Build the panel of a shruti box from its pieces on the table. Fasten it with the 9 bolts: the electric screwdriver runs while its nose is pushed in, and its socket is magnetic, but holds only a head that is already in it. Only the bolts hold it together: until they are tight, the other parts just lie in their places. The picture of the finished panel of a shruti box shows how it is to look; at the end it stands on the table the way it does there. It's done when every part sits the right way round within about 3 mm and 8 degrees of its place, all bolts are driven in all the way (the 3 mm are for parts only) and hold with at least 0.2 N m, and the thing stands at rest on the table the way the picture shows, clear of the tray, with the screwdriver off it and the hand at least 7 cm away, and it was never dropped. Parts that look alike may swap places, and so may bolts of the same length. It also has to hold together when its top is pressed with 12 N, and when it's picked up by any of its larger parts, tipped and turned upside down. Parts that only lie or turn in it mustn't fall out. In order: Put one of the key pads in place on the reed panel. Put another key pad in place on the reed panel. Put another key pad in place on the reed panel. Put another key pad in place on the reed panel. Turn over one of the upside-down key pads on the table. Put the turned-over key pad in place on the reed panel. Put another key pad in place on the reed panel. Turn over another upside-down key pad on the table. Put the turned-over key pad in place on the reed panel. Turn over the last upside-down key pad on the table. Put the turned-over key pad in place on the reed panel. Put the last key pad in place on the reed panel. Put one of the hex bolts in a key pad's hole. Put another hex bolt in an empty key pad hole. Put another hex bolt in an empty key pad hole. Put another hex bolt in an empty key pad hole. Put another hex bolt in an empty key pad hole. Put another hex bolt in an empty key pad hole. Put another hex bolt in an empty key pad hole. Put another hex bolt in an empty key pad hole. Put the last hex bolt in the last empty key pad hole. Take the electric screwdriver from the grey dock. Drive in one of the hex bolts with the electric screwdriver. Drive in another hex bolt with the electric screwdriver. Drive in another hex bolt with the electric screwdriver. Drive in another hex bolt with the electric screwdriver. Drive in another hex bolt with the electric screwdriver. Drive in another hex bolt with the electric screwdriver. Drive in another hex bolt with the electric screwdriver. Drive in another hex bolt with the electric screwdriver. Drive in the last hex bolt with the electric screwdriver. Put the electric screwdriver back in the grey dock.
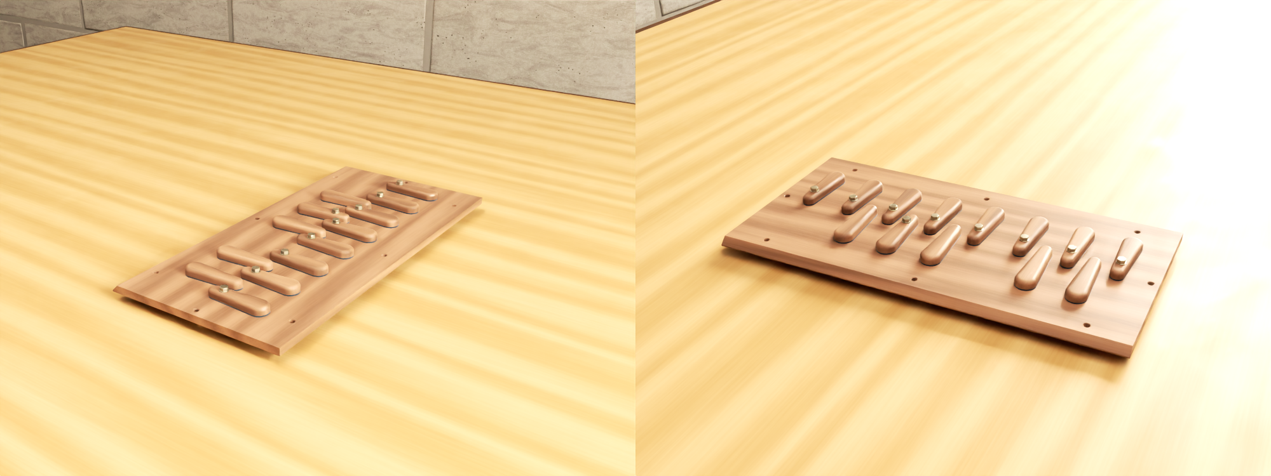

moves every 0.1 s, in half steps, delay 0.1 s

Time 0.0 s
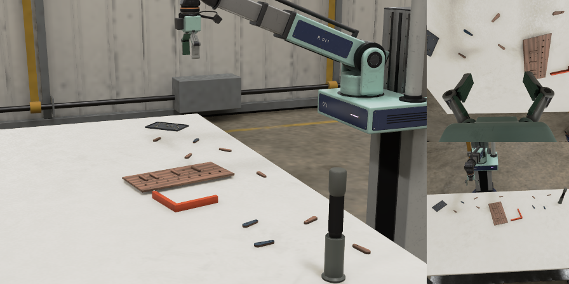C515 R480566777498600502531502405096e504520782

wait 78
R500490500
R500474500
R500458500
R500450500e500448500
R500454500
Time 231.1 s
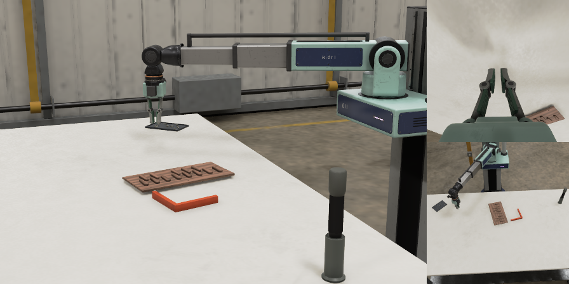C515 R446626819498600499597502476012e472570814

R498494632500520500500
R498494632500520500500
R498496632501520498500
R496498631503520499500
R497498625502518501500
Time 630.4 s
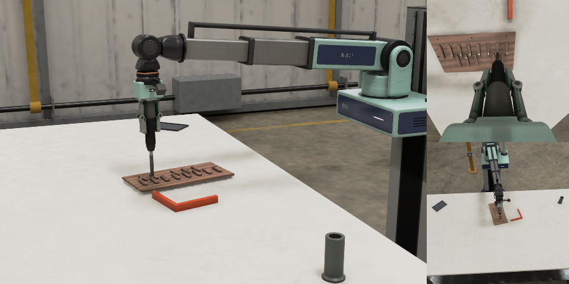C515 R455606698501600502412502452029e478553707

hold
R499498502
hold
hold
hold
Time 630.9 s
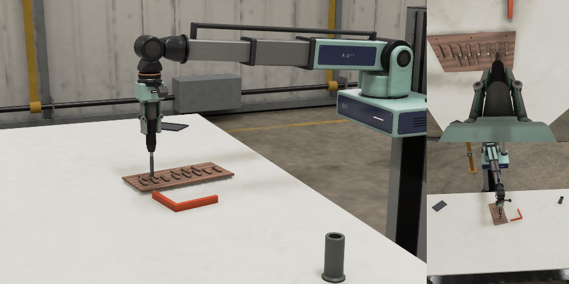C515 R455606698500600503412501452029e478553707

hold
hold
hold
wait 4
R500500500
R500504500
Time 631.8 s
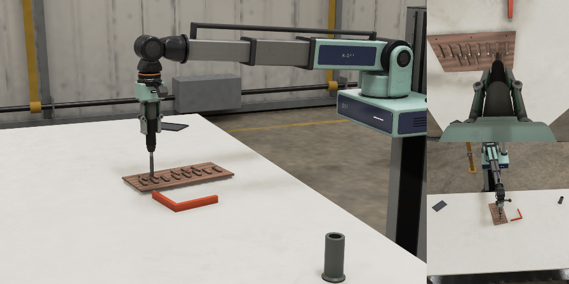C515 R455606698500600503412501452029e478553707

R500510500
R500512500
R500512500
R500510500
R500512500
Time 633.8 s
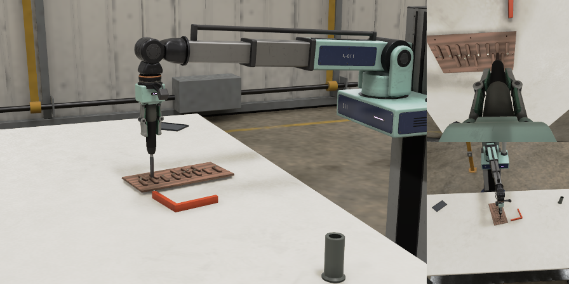C515 R455608698500600502412501452029e478554707

hold
hold
hold
hold
hold
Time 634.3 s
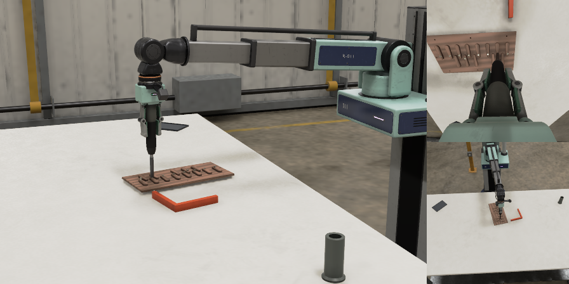C515 R455608698500600502412501452029e478554706

hold
hold
hold
R500514500
R500516500
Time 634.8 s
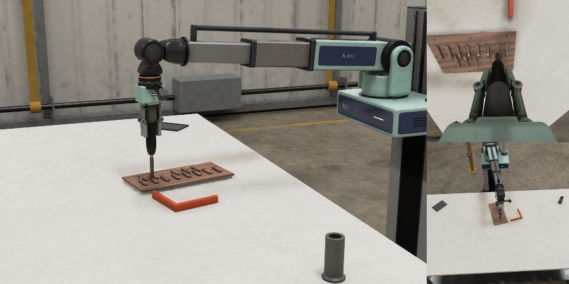C515 R455608698500600502412501452029e478555706

hold
hold
hold
hold
hold
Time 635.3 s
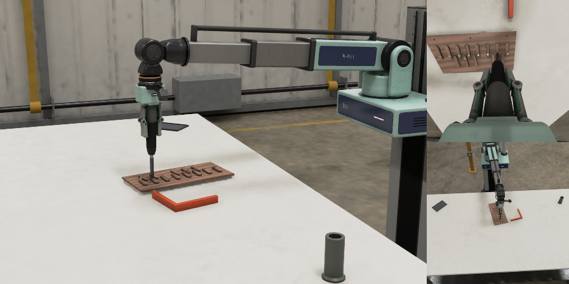C515 R455608698500600502412501452029e478555706

hold
hold
hold
R498516499
hold
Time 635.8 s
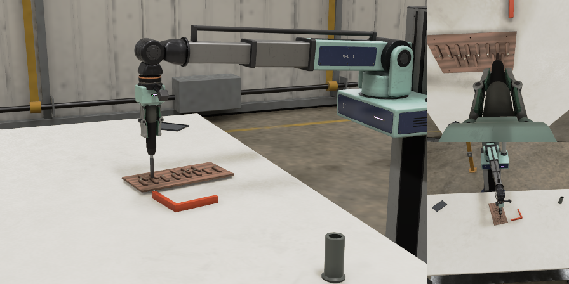C515 R455608698500600502412501452029e478555706

hold
hold
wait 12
R499512502500500500500
R504504506497500503500
R511496511492500509500
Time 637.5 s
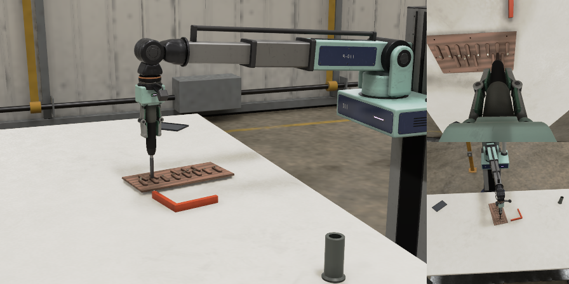C515 R455608698500600502412500452029e478555707

R523496523483500519500
R533500534475500528500
R539508541469500532500
R541512541468500534500
R541516541468500534500
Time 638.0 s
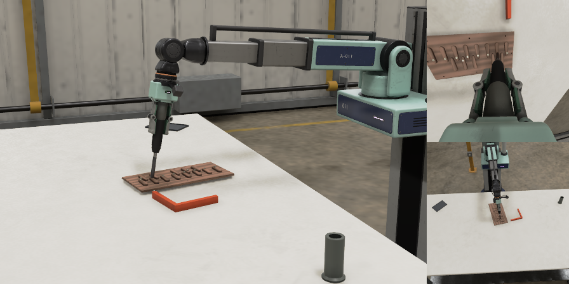C515 R462609705480597483415475454029e497557723

R536516537471502531500
R528506527481502520500
R513490514492500508500
R491478501503500493500
R468474488506498481500
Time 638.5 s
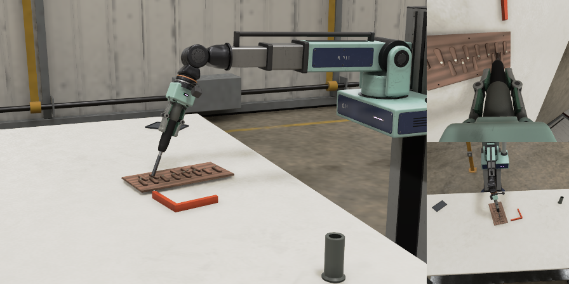C515 R467610710468590471419458459029e509561734

R440474478512498468500
R421478471514496458500
R410484466516494452500
R411488464515494454500
R424494470514494462500
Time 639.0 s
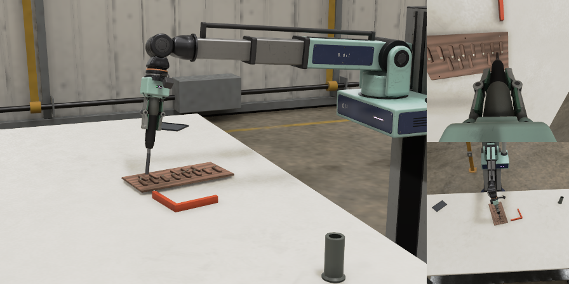C515 R451605704497598480412488454029e476553723

R443496476510496472500
R469498487
R487498494
hold
hold
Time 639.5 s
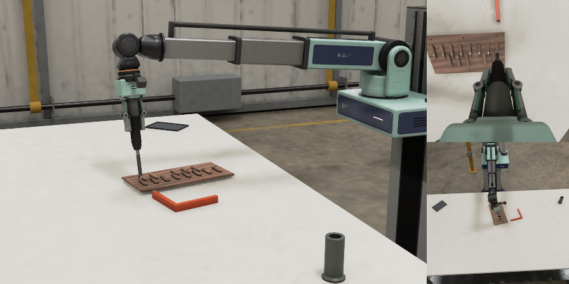C515 R443605701510598484412501452029e462552718

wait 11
R500500500
R499504502
R499506502
R499506502
hold
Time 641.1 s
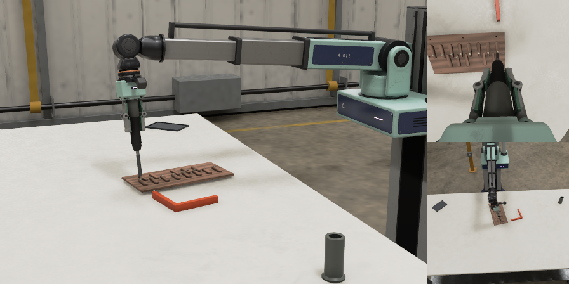C515 R443606701510598484412501452029e462554718

R500502500
R500498500
hold
hold
hold
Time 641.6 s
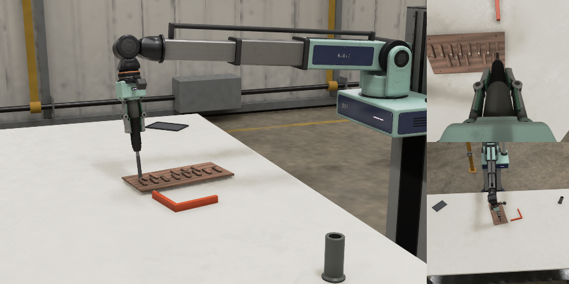C515 R443606701510598484412501452029e461554718

hold
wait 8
R503498499
R503500497
R505502493
R505502493
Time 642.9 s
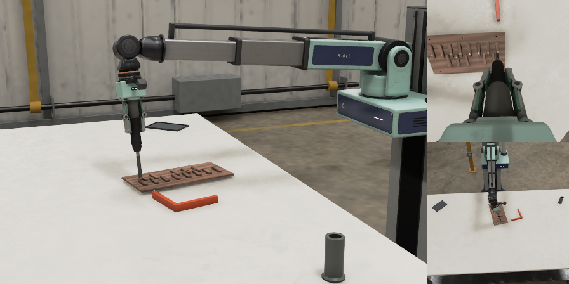C515 R443606701510598484412501452029e462554717

R503502493
R505500493501500498500
R507498490504500500500
R509498484511500505500
R513498480515500506500
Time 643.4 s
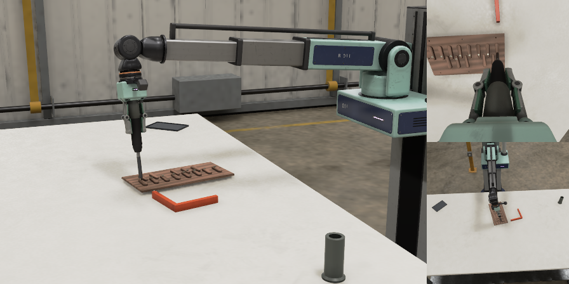C515 R444606699508599486412501452029e464553714

R514500478518500508500
R514500478518500508500
R514500478518500508500
R510502482517500507500
hold
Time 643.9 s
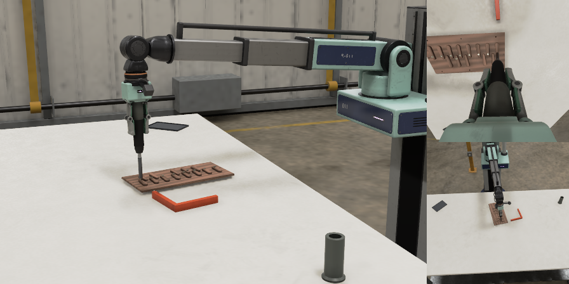C515 R447606694501600500412501452029e470552703

R501500498
hold
hold
hold
hold
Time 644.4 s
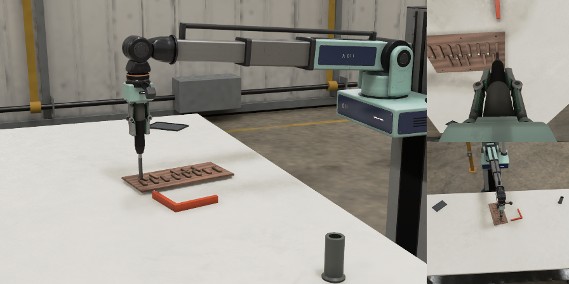C515 R447606693500600502412501453029e470552702

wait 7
R500500500
R500504500
R500508500
R500512500
R500512500
R500510500
R500510500
R500512500
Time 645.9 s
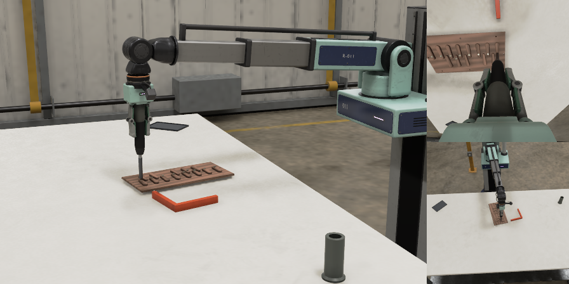C515 R447607693500600502412501453029e470553702

R500512500
R500512500
R500514500
hold
hold
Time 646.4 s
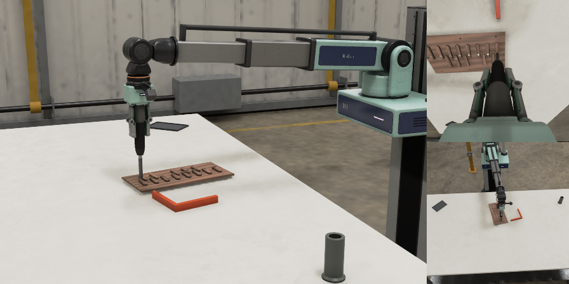C515 R447607693499600502412501453029e471554702

R500514500
R500516500
hold
hold
hold
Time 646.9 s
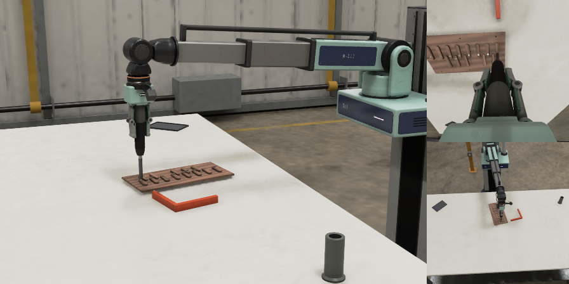C515 R447607693499600502412500453029e471554702

hold
hold
hold
hold
R499516502
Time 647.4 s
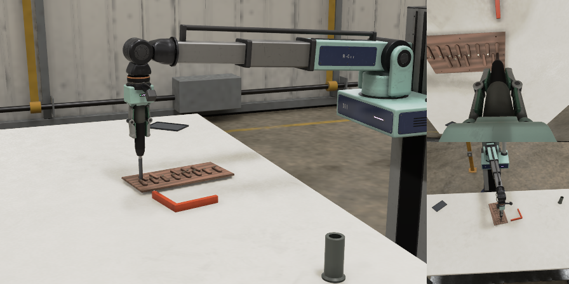C515 R447608693499600502412500453029e471554702

hold
hold
hold
hold
hold
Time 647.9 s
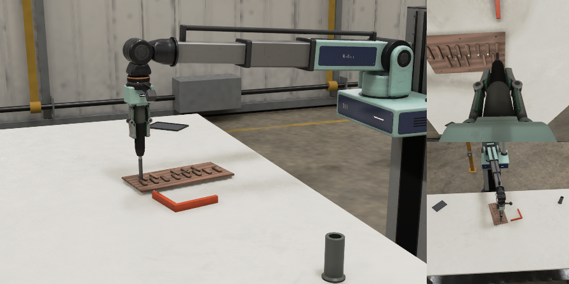C515 R447608693499600502412500453029e471554703

R498516499
hold
hold
hold
hold
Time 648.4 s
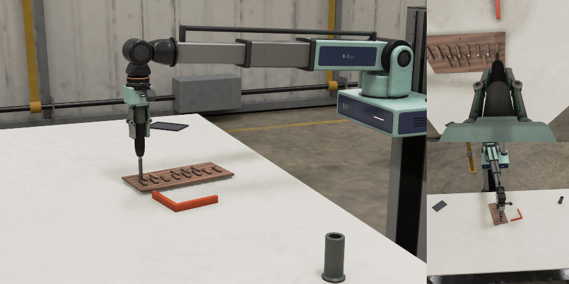C515 R447608693500600502412501453029e470555702

R500516500
hold
hold
hold
hold
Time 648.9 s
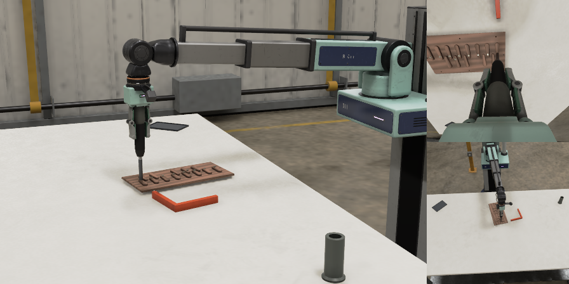C515 R447608693500600502412501453029e470555702

R500516500
hold
hold
hold
hold
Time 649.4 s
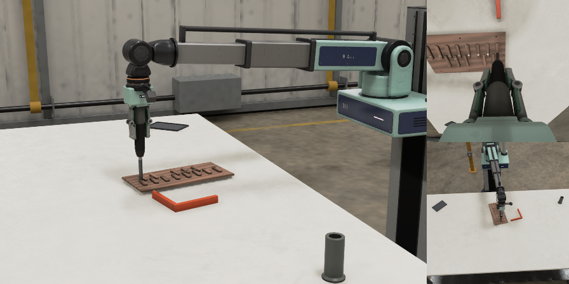C515 R447608693500600503412501452029e470555702

R500516500
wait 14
R500512500499500502500
R506502502498500506500
R517496505496500514500
R534496508493500527500
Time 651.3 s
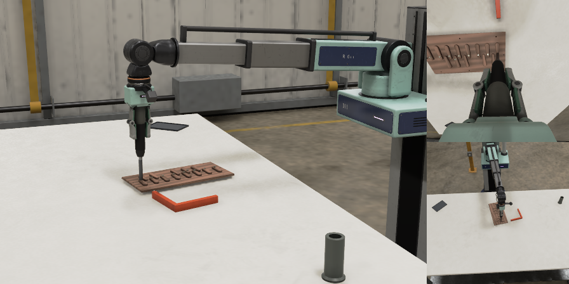C515 R448608694498600502412499453029e473554703

R547504512491500537500
R555510513489500545500
R555514515489500545500
R553518514487500545500
R546516513490500539500
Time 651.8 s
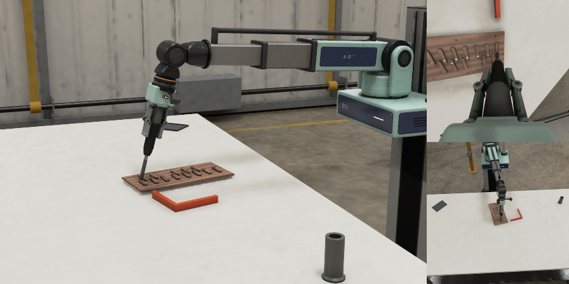C515 R459609696468595495417469454029e502559711

R534504508
R520486504498500510500
R507466499500500500500
R506450487501498494500
R508434466504494485500
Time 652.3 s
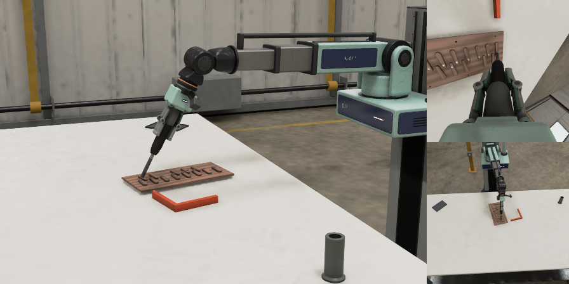C515 R465608697456589491422457455029e512559713

R513428440508488475500
R515430415510484465500
R518440397513480460500
R520448387516478457500
R525454380518476458500
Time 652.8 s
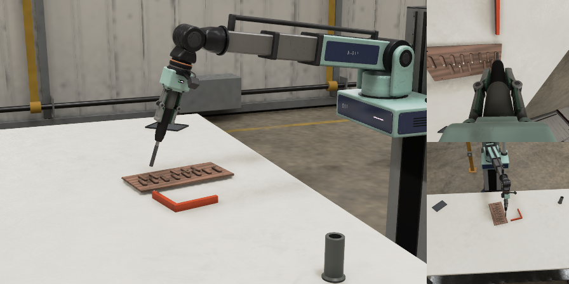C515 R467594682477597494420478445029e500542695

R537462379516474463500
R549472380512474472500
R564480386507474483500
R574486393505474493500
R580488395501474498500
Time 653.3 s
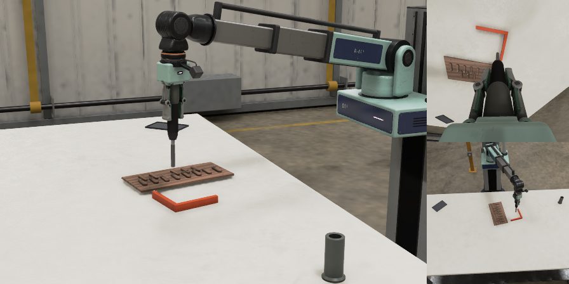C515 R476587656499600503430501429029e498536668

R582490396500474500500
R582490396500474500500
R584490395500474500500
R583490396498474499500
R583490396498472499500
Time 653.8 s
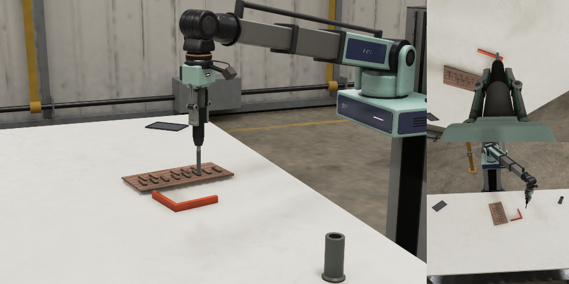C515 R494585633498600503445502417029e514534648

R581492398498472499500
R582492396500474500500
R580492395500474500500
R580490395501474498500
R582492396501474498500
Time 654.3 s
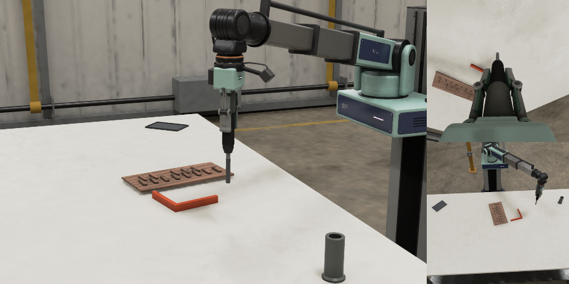C515 R511584610498600502463501407029e529533627

R583492396500474500500
R583494398498474499500
R583492398498474499500
R581492398500474500500
R582490396500472500500
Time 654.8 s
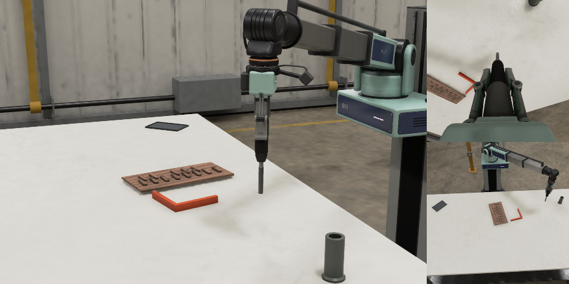C515 R529583588498600502482502402029e544531606

R582490396500472500500
R582490396498474499500
R582490396498474499500
R582492396500474500500
R581494398500474500500
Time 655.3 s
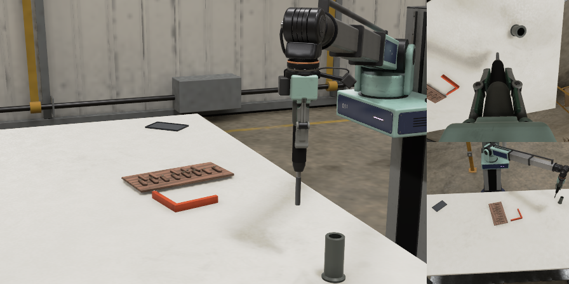C515 R546581564498600502502502400029e559530585

R572504407500476500500
R553522431498482499500
R533536458
R515534480498496499500
R508524492
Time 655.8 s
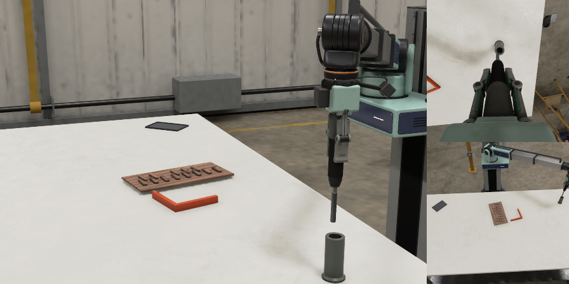C515 R559585548497600501516501401029e568534571

R503510499
hold
hold
hold
hold
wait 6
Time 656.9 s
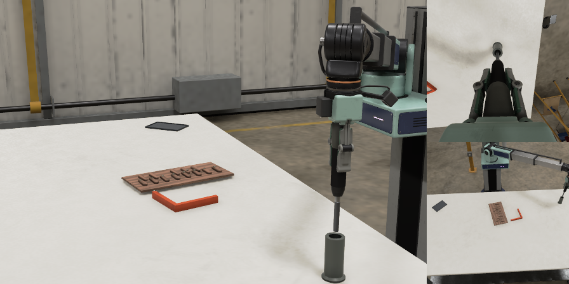C515 R559587548498600501517501401029e569535571

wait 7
R500500500
R500514500
R498530499
R498548499
R498560499
R499568502
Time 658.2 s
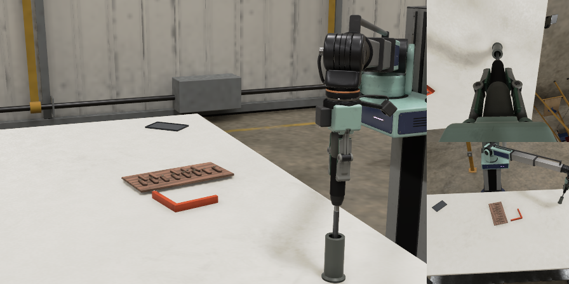C515 R559595548498600501517501401029e568542571

R499570502
R499562502
R500556500
R500540500
R502528501
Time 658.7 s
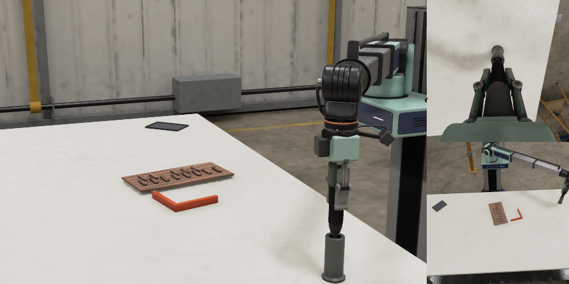C515 R559609548498600501517501401029e568554571

R502518501
R502514501
hold
hold
hold
hold
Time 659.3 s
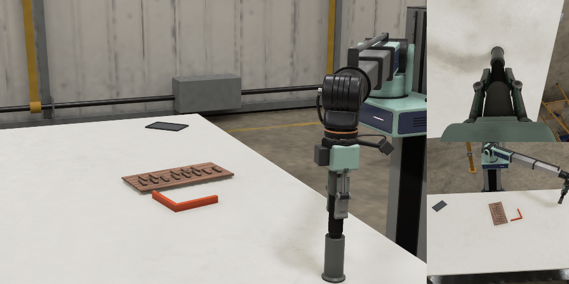C515 R559611548497600500517501401029e569557572

hold
R500504500502500501527
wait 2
R500502500
hold
R500492500
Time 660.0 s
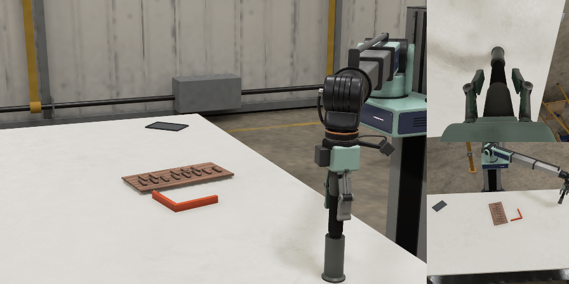C515 R559612548497600501517502401056e569557571

R500476500
R500450500
R500428500
R501412498
R501404498
